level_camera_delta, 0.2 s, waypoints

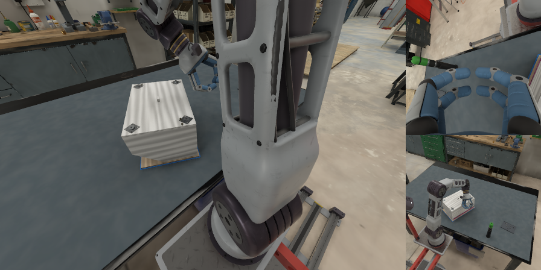R 45 227 461, 69 71 -15, -65 52 -55, 7, tips 18 -12 131, 18 12 131, -18 12 130, -18 -12 130. Base. Camera 431, 0 72 70, 100 0 0

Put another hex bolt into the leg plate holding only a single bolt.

R515522535516532510499t500500500i500500500m500499500r500500500 B500500500
